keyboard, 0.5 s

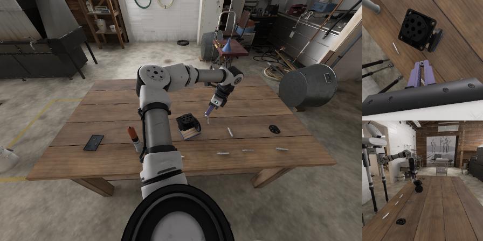R 147 497 503, -34 94 -4, 40 18 90, 9. Base. Camera 1474, 0 75 67, 100 0 0

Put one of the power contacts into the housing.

> a56 r29 w10 i4 e18 j11 x9
